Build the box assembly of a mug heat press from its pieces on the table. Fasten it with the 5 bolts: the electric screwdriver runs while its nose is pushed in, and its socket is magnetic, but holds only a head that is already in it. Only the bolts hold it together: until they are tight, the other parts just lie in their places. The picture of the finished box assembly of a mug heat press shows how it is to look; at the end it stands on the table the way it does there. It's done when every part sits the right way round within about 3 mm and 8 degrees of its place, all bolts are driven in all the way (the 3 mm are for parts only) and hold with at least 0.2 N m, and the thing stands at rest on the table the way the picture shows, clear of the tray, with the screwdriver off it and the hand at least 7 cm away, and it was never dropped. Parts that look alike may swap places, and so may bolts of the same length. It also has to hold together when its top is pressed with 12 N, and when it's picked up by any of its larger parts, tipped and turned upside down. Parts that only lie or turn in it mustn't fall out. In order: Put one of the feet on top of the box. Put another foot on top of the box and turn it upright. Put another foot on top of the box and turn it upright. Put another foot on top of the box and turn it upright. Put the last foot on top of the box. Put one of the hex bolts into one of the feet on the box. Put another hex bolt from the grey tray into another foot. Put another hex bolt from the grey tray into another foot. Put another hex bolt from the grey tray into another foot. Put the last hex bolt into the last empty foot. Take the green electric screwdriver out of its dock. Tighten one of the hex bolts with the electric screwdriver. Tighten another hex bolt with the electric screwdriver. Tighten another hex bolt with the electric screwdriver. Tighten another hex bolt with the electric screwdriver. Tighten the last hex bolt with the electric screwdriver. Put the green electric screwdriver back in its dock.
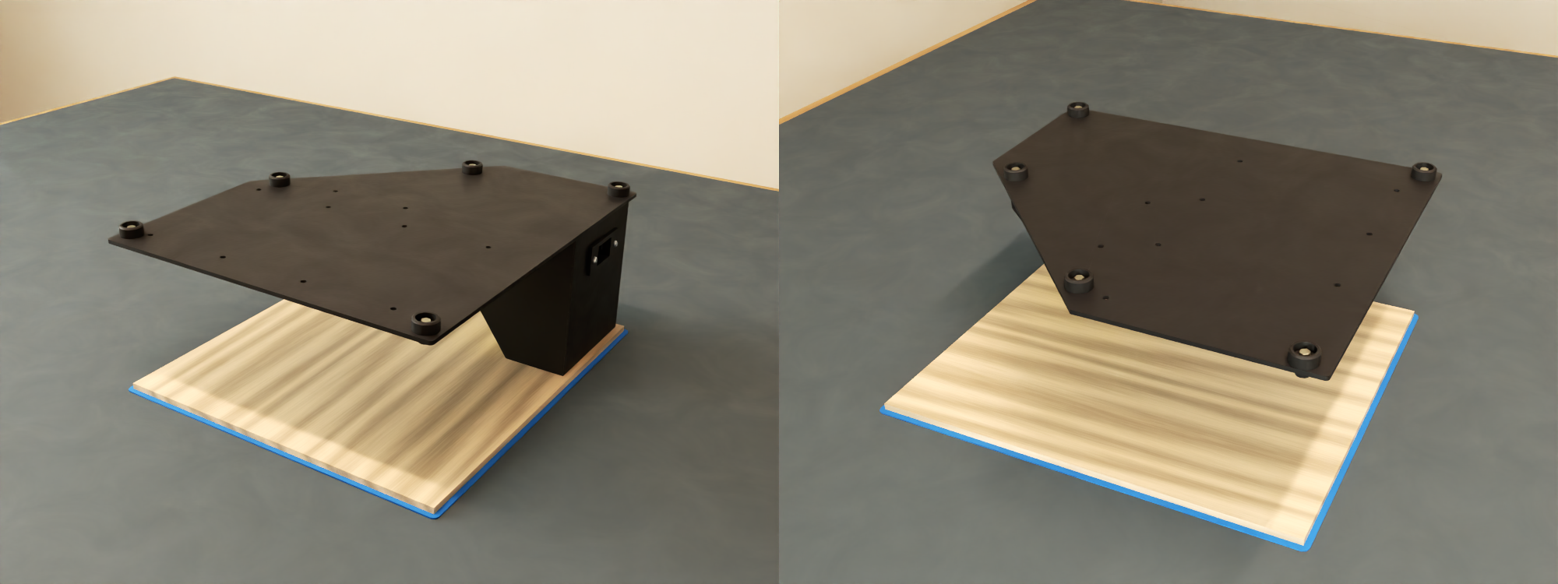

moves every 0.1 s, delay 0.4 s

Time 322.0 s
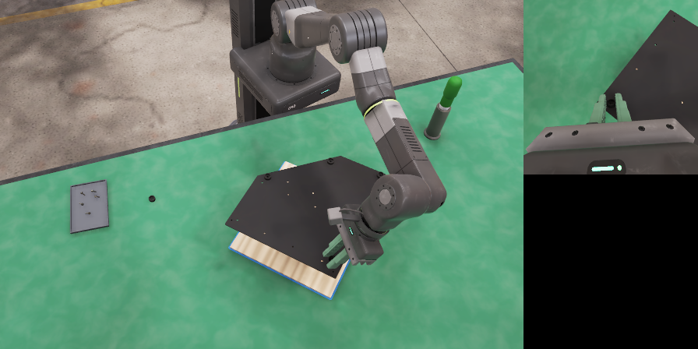C554 R534726357452587488475499597016e549658453

R500502499495500517500
R501502500496500515500
R500502501497500512500
R500505501498500509500
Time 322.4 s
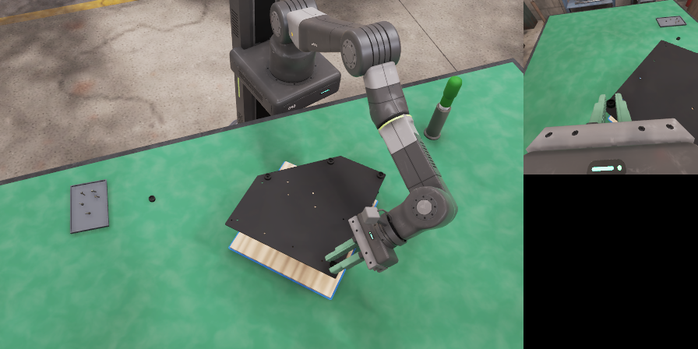C554 R534725354425563480474500596016e556666452

R500507501498500505500
R500507501499500502500
R499504501
R499502501
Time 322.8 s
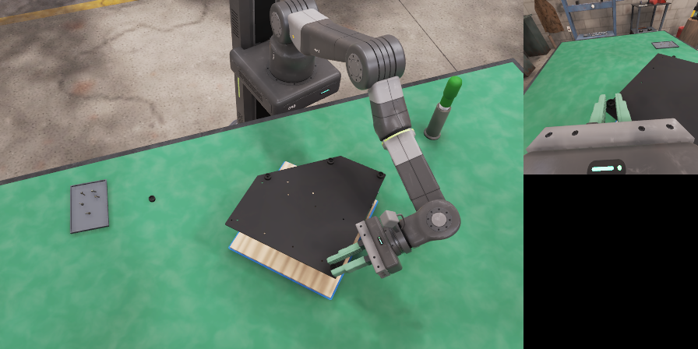C554 R535726353413544477474500597016e559672450

hold
hold
hold
hold
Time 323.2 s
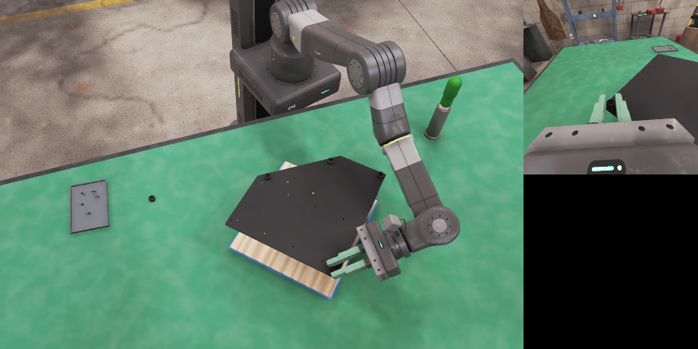C554 R535729353411539476474500596016e560675449

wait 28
R500500501500500500515
R500500501500500500509
hold
hold
hold
hold
hold
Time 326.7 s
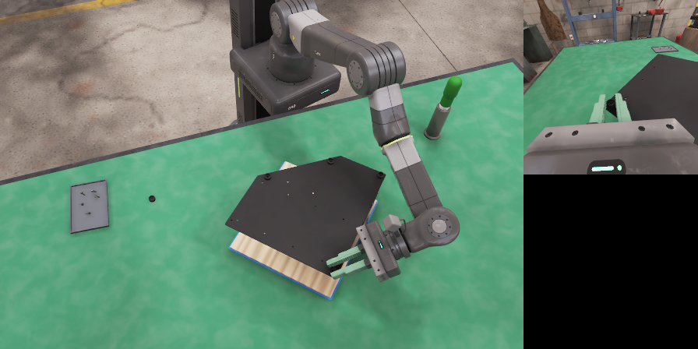C554 R535729353411539476474500597030e560675449

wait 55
R500495502
R500488502500500500515
R497478505500501499500
R491471509
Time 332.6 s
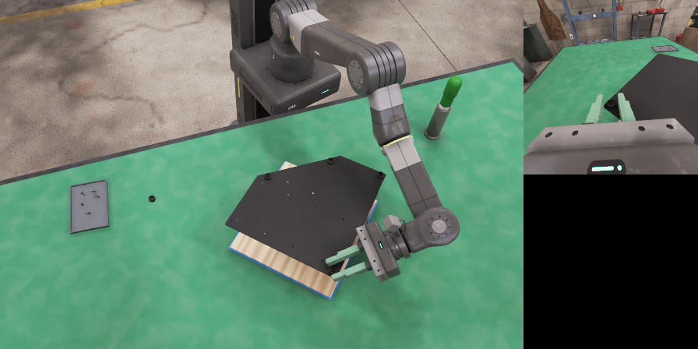C554 R535729353411539476474500597025e560675449

R477475518501503496500
R463484525502506493500
R456493528502509490500
R456500529501511488500
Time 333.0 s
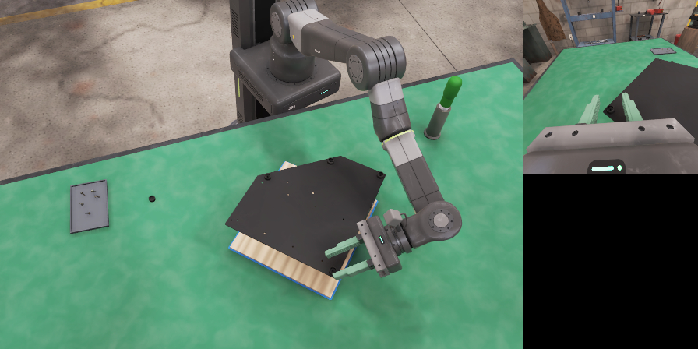C554 R534723354411540477475500597040e559672450

R457504529501512487500
R456504529501512486500
R456504528500513486500
R457504528499513487500
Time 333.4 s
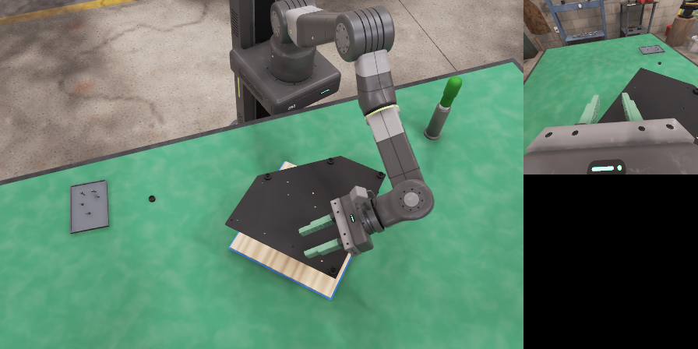C554 R516718366416552488486500599040e548654456

R457504528498513487500
R457504528498513487500
R458503528497514487500
R459502527497514487500
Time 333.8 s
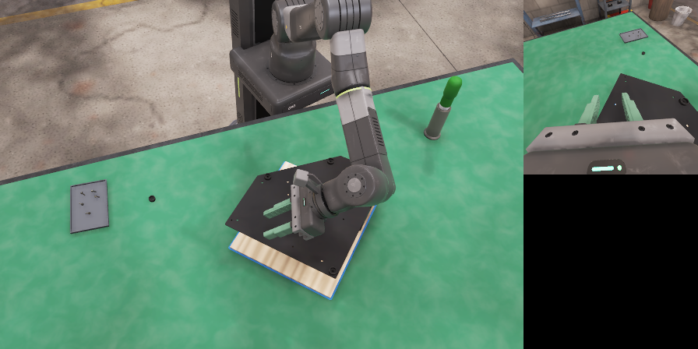C554 R499720376425566501502501600040e539647459

R458502527496514487500
R458503527495514488500
R458502527495514488500
R458502526495515489500
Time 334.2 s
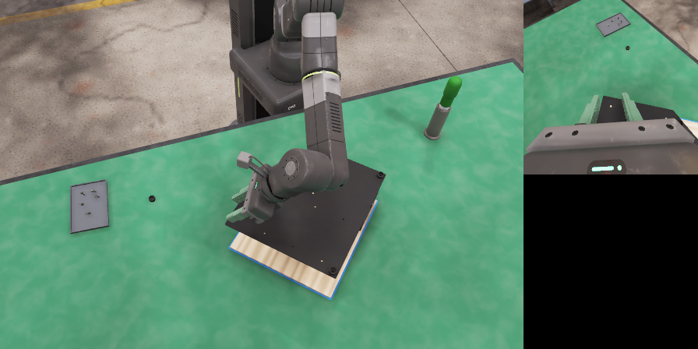C554 R480722387441580512522502597040e526639463

R457503525494515489500
R457503525493515489500
R458503525493516490500
R458503525493516490500
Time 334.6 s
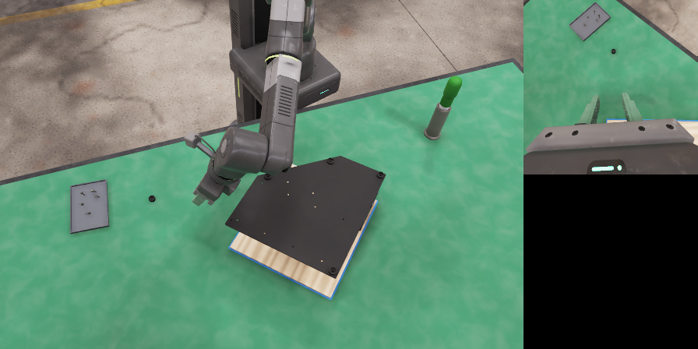C554 R462724398460590517543502590040e513634468

R459510523492516491500
R461518522492516491500
R469530518492516492500
R477538513492516493500
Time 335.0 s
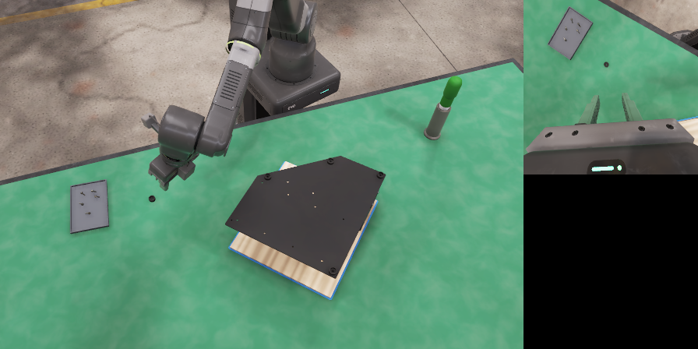C554 R443726409478597515563502578040e499633473

R488541508494513494500
R495539504496509496500
R499534502497504498500
R500527502498502500500
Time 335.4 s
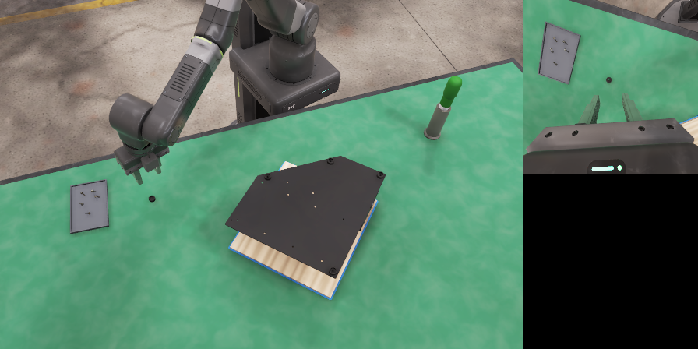C554 R428736417494600506580501560040e486635477

R500518501
R501511501500500500500
R501505501
hold
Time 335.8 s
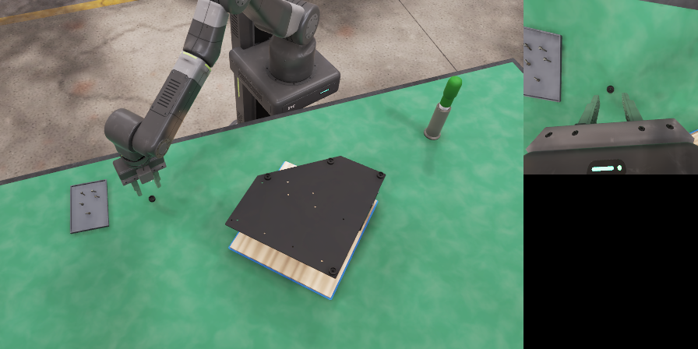C554 R425752418500600501586500551040e479641474

hold
hold
hold
hold
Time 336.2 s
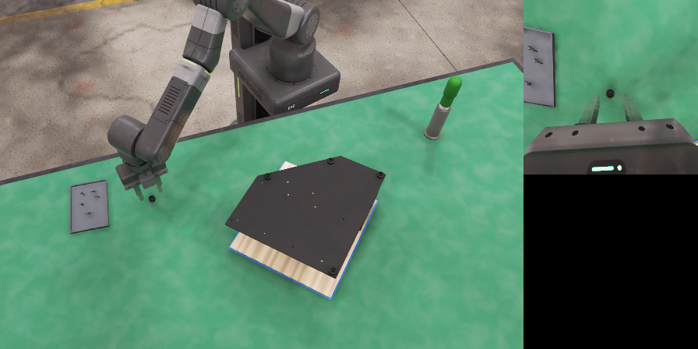C554 R426757418500600501586500550040e478643472

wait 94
R500500500500500500492
R500504500
R500508500
R500511501
R500512501
R500509500
R500504500
hold
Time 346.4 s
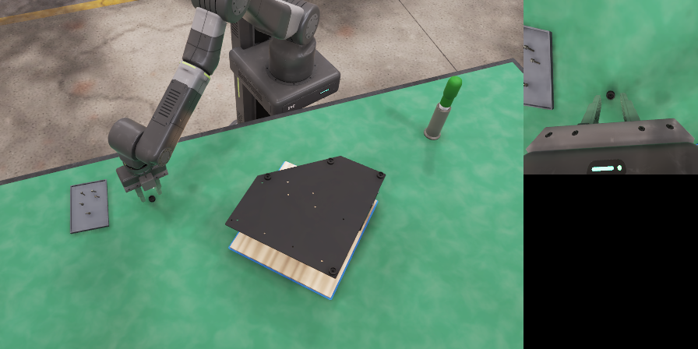C554 R425759418500600501586500550032e477644471

R501500501500500500479
hold
hold
hold
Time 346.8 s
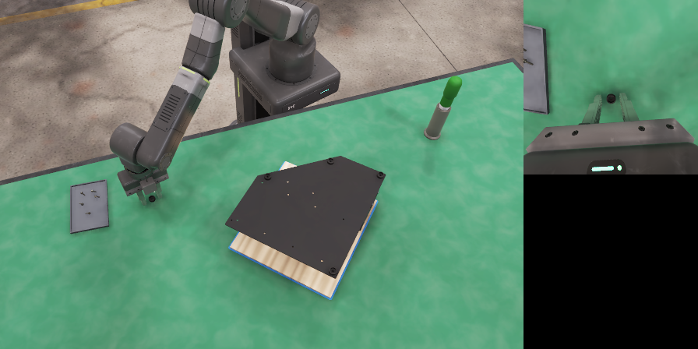C554 R425763418500600501586500550032e476646470

hold
hold
hold
R500499501500500500494
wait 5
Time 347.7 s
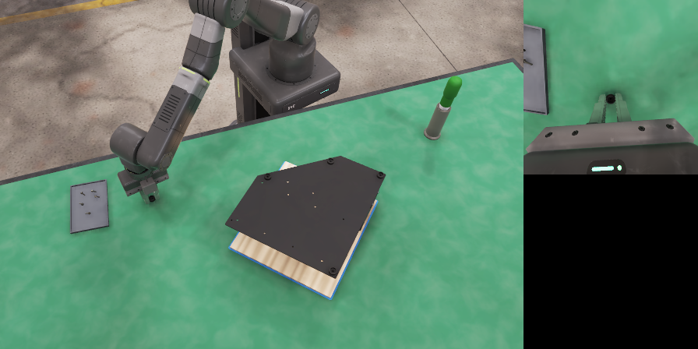C554 R425763418500600501586500550016e476646470

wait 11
R501494500
R502488500
R508480496
R516473491
R526469485
R534469481
R537470479
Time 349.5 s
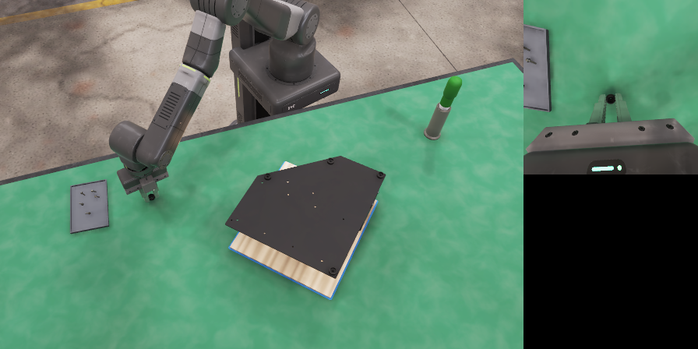C554 R426760418500600501586500550016e477645470

R538471478
R538472478
R539473478
R539474478
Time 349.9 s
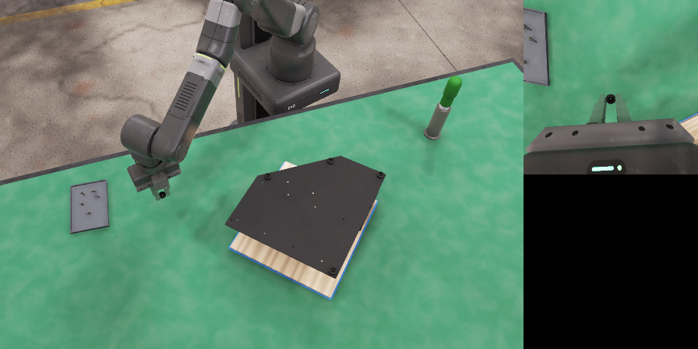C554 R439745410499600501586500550016e488638472

R539474478
R538473478
R538474478
R537477479
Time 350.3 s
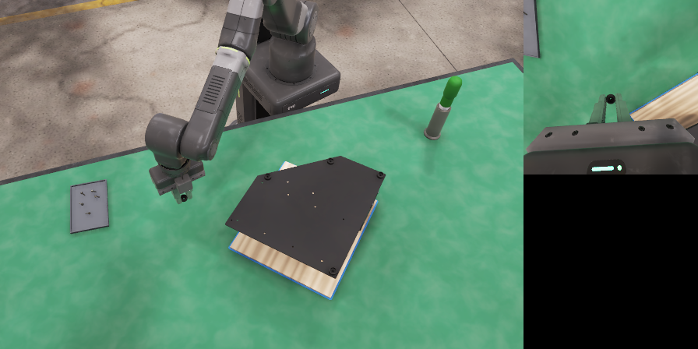C554 R454735401499600501586500550016e495635472

R534482482
R527490485
R520498489
R511504495
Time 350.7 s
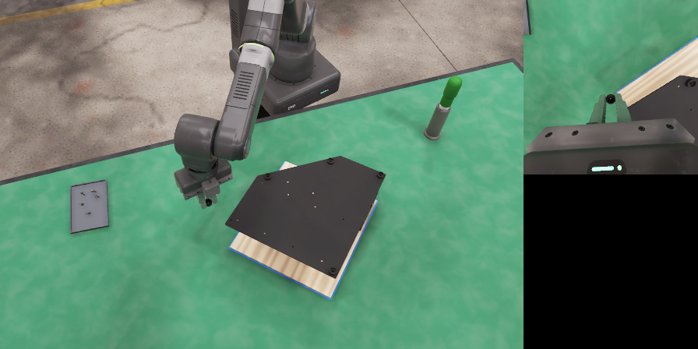C554 R472723390499600501587500550016e506634471

R504505499
R500503501
hold
hold
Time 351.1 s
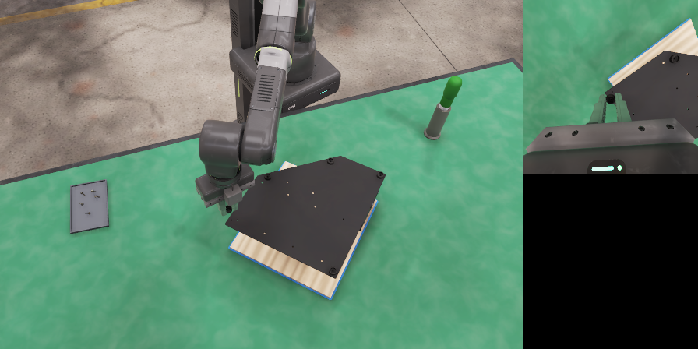C554 R481722385499600501587500550016e510635469

R500499502
hold
hold
hold
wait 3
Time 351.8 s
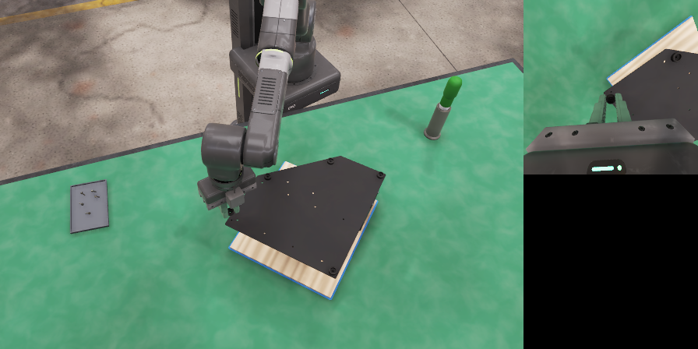C554 R481723385500600501587500550016e510635468

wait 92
R500500501
R501503501
R501507501
R501510501
R501511501
R501511501
R500509502
R500507502
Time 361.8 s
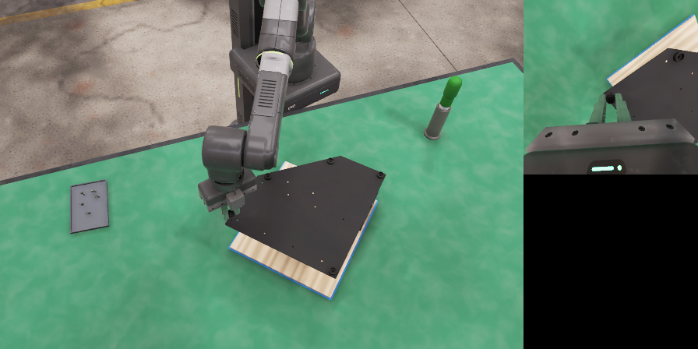C554 R481725385500600501587500550016e510636468

R500505501
R500503501
hold
R500500502
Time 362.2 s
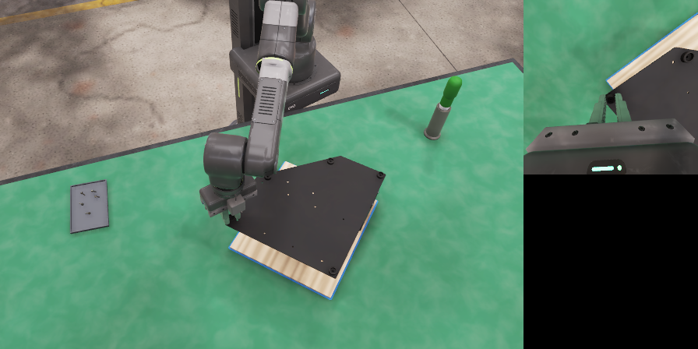C554 R481730385500600501587500550016e510637466

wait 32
R500500502500500500515
R500500502500500500510
hold
hold
hold
hold
R501499501
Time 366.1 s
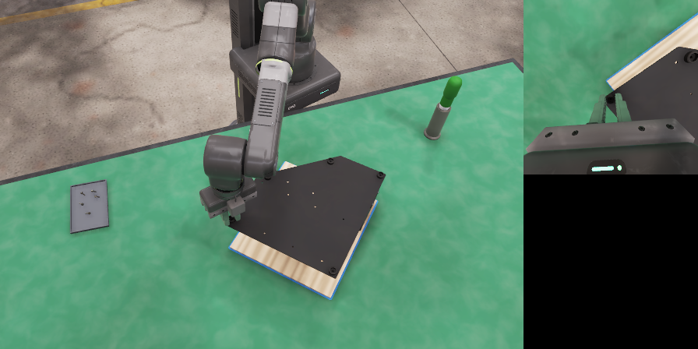C554 R481731385500600501587500550016e510637466

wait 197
R500497501
R499492501
R495488503500500500488
R482488509
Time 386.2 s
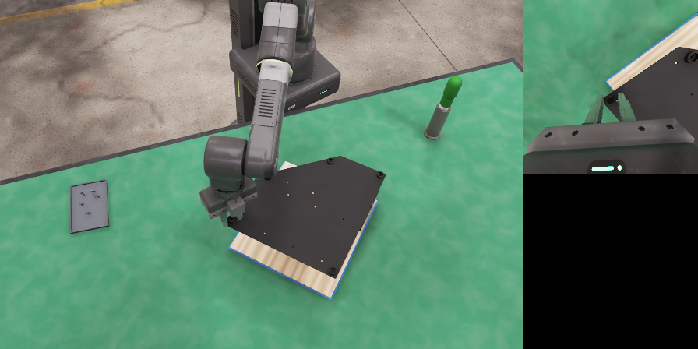C554 R481732385500600501587500550026e510638466

R468492514500498500500
R457500517500496499500
R453507519500495499500
R451511520499494499500
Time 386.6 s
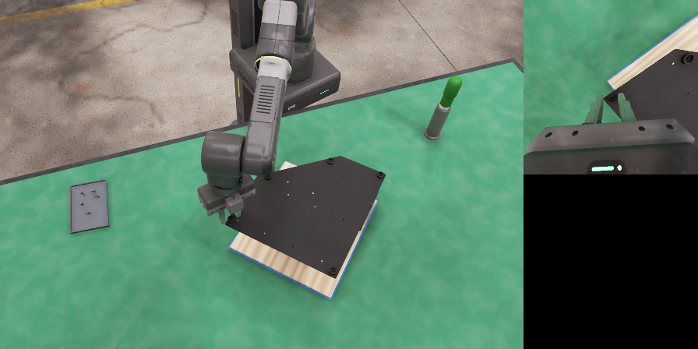C554 R480729385500600501587500550026e509637467

R452511519499493499500
R452511519499493499500
R452511519499493499500
R451511519499493498500
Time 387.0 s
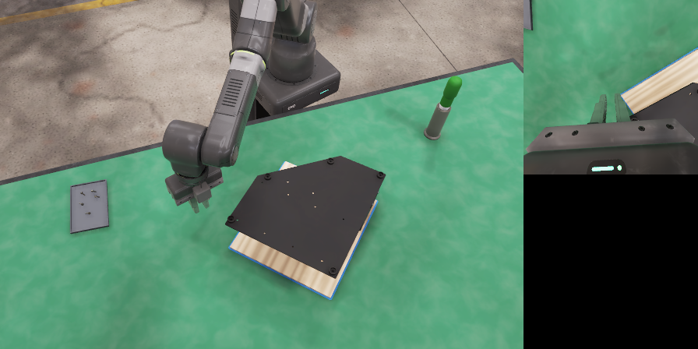C554 R461730392501600501583498555014e501636469

R450512518499493498500
R450512519499493499500
R451512520499493500500
R452511520498493499500
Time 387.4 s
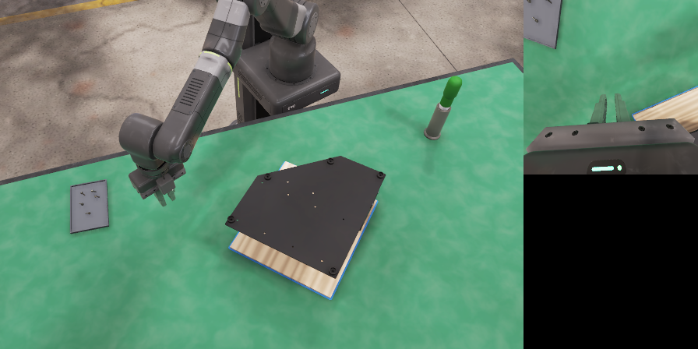C554 R440735400504600500577497564014e489639470

R452511519498493499500
R451512519498492499500
R452512518498492500500
R452512518497493500500
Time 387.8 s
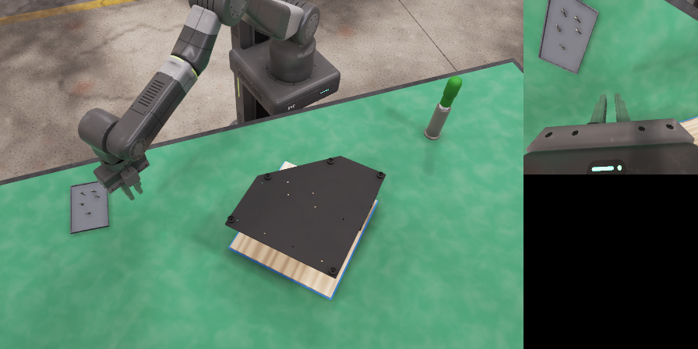C554 R419740408506600499570496572014e476646471

R454512517497494500500
R458514516498495500500
R464515514499496500500
R473516511499497500500
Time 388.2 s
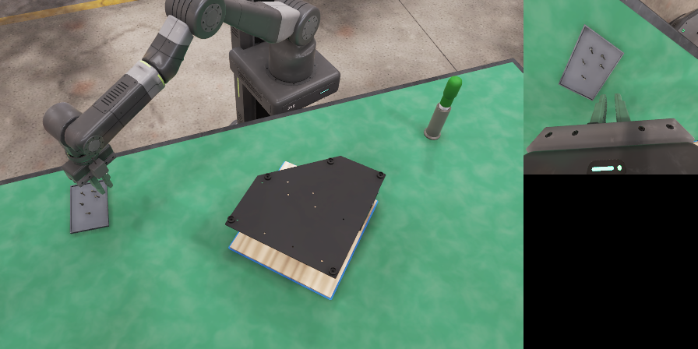C554 R395746416509600496560498580014e459657473

R483516507
R492513503
R498508501
hold
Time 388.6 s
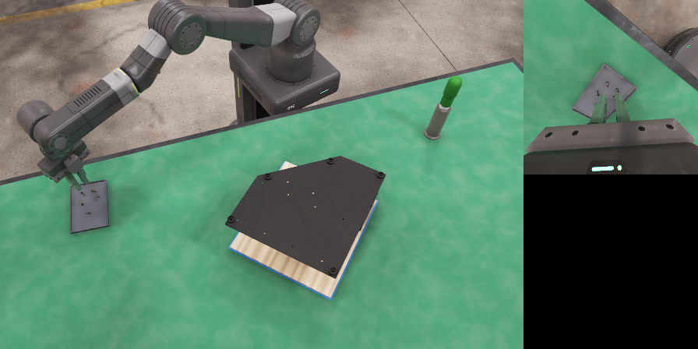C554 R380752422510599495555499583014e451667474

hold
R501500500
hold
hold
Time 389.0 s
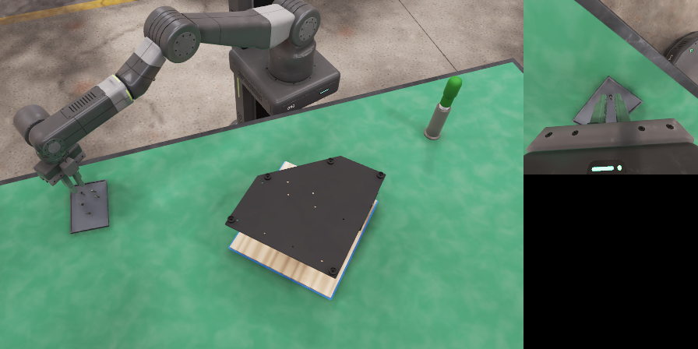C554 R377757423510599494555499584014e447673474

hold
hold
hold
hold
